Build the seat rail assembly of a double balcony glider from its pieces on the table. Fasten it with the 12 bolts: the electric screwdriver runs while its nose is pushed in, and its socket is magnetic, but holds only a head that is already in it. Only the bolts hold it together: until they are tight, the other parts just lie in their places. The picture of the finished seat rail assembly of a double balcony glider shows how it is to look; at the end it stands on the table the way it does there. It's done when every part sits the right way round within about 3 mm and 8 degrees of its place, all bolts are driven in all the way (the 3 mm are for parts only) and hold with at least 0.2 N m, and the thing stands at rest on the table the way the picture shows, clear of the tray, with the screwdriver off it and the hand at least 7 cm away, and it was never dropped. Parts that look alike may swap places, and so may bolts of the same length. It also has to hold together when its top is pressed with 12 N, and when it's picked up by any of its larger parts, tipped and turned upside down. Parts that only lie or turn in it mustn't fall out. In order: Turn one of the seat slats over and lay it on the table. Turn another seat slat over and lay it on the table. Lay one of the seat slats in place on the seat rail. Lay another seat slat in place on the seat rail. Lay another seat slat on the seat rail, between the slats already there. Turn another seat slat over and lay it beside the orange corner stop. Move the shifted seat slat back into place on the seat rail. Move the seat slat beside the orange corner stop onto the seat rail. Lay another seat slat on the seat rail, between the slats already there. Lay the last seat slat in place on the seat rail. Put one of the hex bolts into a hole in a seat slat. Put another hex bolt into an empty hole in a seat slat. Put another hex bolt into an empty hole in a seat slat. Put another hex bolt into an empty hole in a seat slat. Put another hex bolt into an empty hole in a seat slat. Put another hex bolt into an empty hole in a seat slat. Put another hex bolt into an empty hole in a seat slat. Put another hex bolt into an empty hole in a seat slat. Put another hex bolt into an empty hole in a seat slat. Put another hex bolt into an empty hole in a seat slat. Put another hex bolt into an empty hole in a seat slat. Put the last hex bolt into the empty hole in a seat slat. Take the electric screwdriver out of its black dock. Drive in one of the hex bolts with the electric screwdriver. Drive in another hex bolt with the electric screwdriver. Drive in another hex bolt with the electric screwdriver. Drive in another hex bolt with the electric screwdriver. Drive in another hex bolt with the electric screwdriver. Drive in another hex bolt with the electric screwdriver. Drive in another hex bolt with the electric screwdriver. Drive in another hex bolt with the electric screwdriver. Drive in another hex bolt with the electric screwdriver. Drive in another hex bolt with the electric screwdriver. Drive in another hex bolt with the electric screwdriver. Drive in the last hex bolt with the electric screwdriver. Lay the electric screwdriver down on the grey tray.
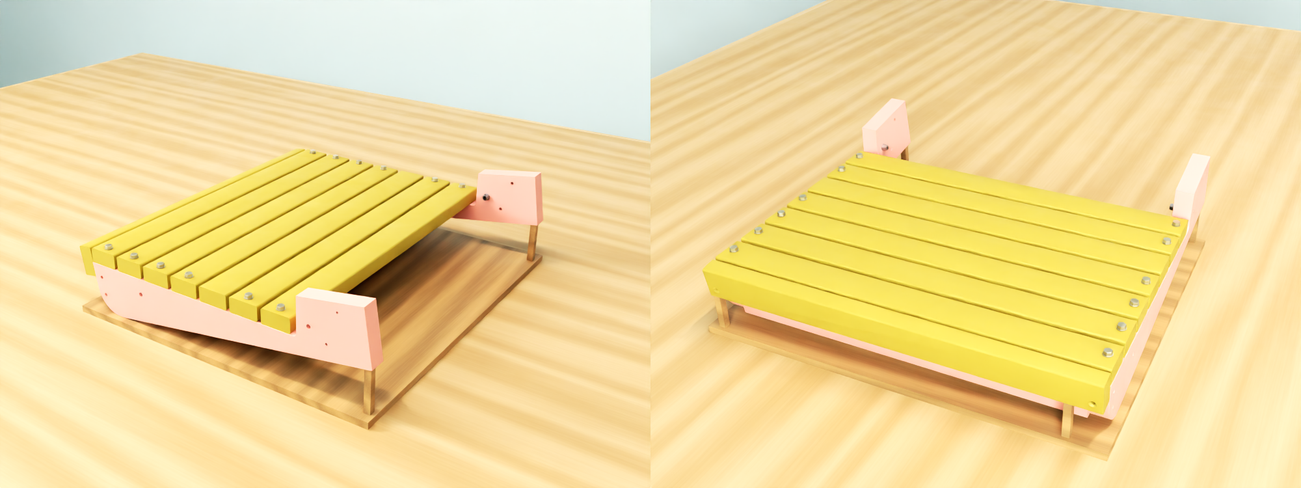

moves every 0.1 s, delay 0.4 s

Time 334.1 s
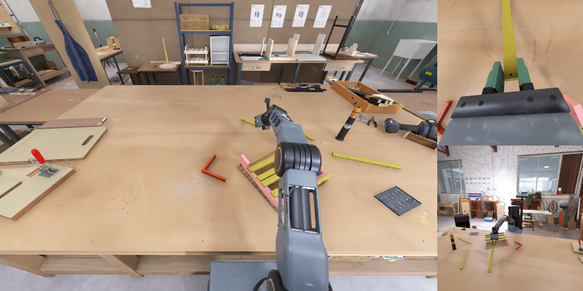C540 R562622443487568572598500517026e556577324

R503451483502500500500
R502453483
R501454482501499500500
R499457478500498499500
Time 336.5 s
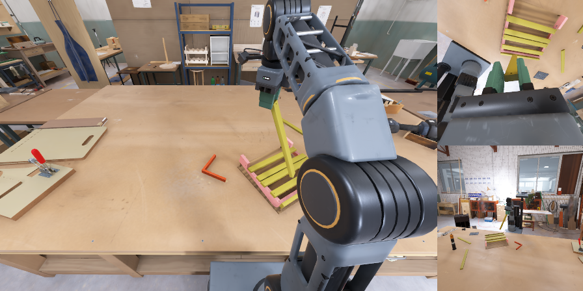C540 R538556355512599510552485584026e543543274

R484536499492493492500
R480533504495496496500
R475527507498498499500
R468520509500499502500
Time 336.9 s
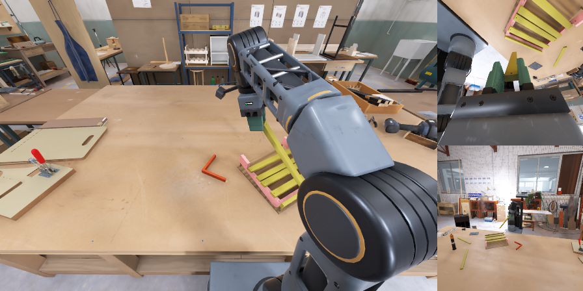C540 R532567346529596495535494593026e541542271

R462515513501499504500
R457513514501499506500
R455514513502500507500
R456515512502500506500
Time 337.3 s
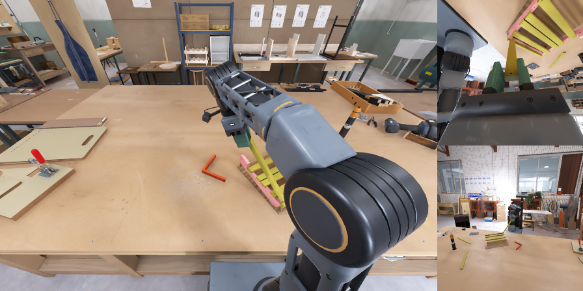C540 R523581347537592490528499596026e538543275

R457517512502500506500
R458521513502500506500
R459524512501500506500
R462527510502500506500
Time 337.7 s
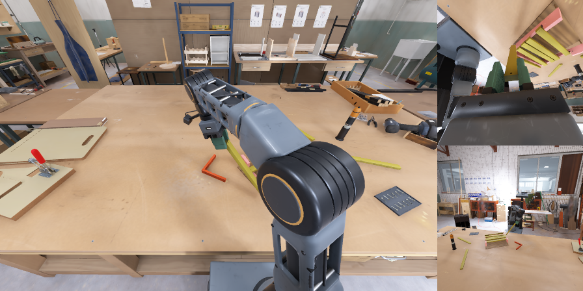C540 R503589354529595492528499596026e529548285

R465529508502500507500
R466532508502500507500
R468536509501500507500
R471538508501500506500
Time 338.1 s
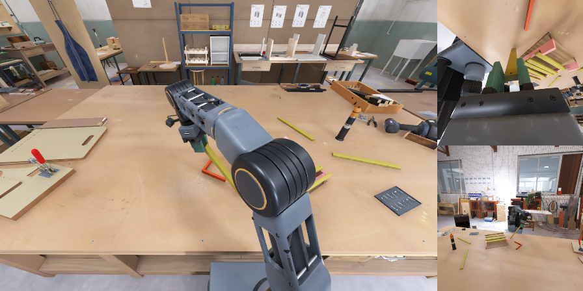C540 R485598359522597494527500596026e521553293

R474539508502501506500
R477541508502501507500
R479543507502500507500
R483543506502500506500
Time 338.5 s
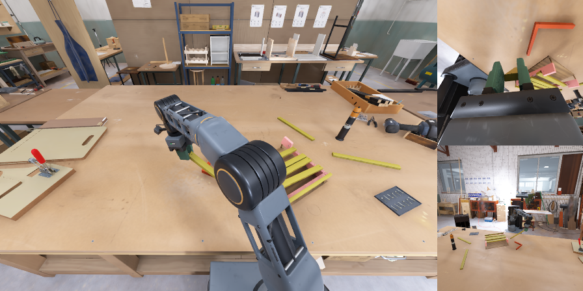C540 R470613362513599496527500596026e515559298

R487541504502500506500
R492538503502500506500
R494534502501500505500
R496530502501501504500
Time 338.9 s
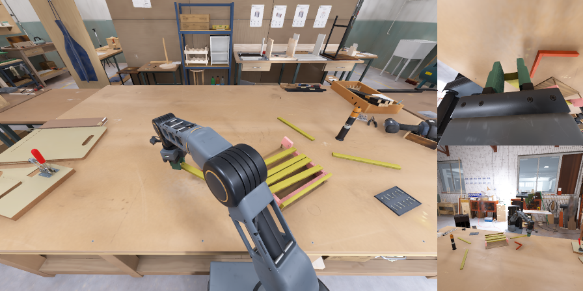C540 R460631365505600499527500596026e510565302

R497526502501501504500
R499521501501500503500
R499516501501500503500
R500510500
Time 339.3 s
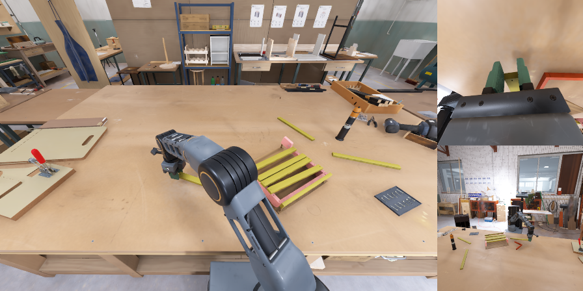C540 R456645366498600501527500596026e508568304

R500506500
hold
hold
hold
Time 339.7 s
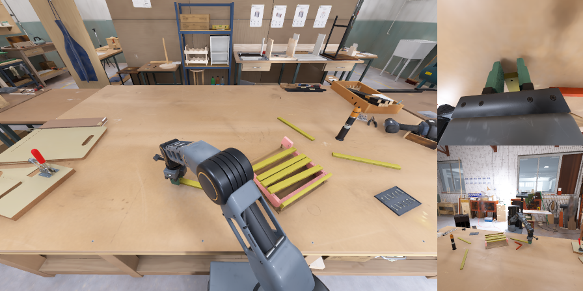C540 R455656367494600502528500596026e507570306

hold
hold
R500500500500500500520
hold
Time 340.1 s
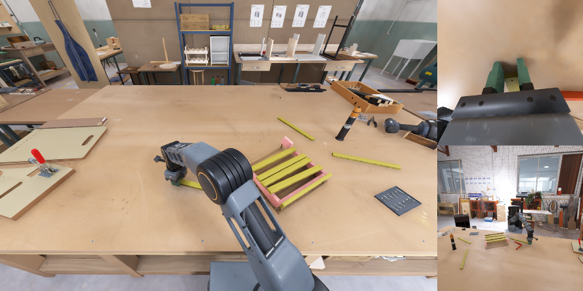C540 R455657367493600502528500596026e507570306

hold
hold
hold
hold
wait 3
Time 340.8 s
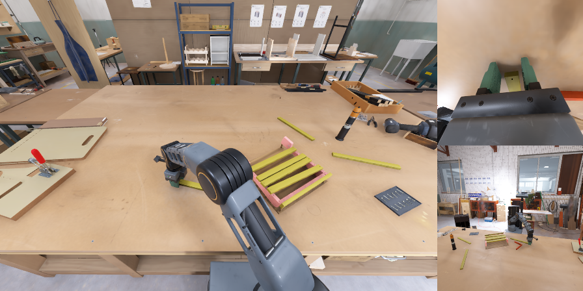C540 R455657367493600502528500596045e507570306

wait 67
R500498500
R500494500
R504489499500499500500
R509484497500498500500
R518481495501496500500
R527481493501494499492
R536481491501492499500
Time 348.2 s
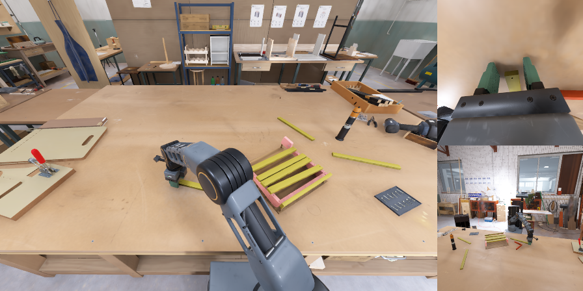C540 R455655367493600502528500596046e507570306

R542482490500490499500
R544482489500489498500
R544482489500489498500
R545482488500489498500
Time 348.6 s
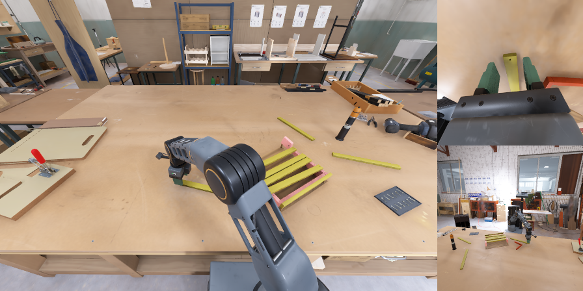C540 R463648365494600503522499598046e512563302

R547483488500490498500
R547484488500490498500
R547484487500489498500
R548483487500489498500
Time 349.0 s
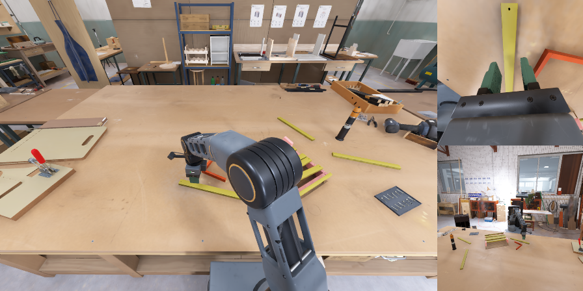C540 R481640360495600503506497600038e524553294

R549483488500489498500
R549484488499489498500
R548485488499489498500
R548486488499489499500
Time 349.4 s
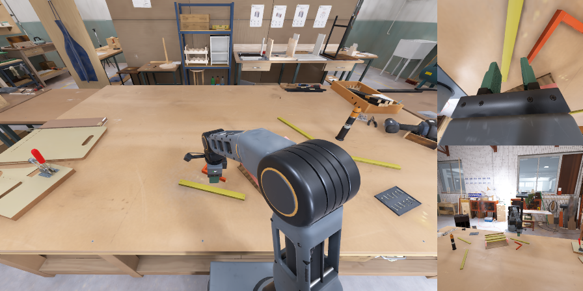C540 R504632354497600503488497599038e537545281

R547487487499489499500
R547489487499489498500
R547492487499489498500
R545495488499491499500
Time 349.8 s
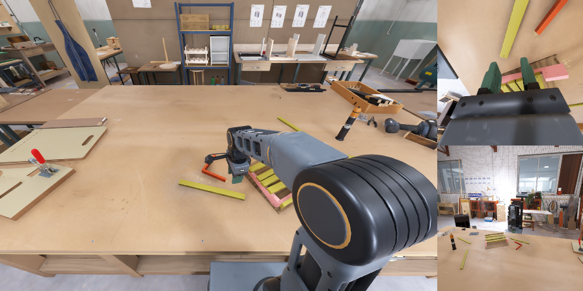C540 R522626349498600502474497597038e542542272

R539497490499493499500
R529499492500495499500
R518501494
R509501497
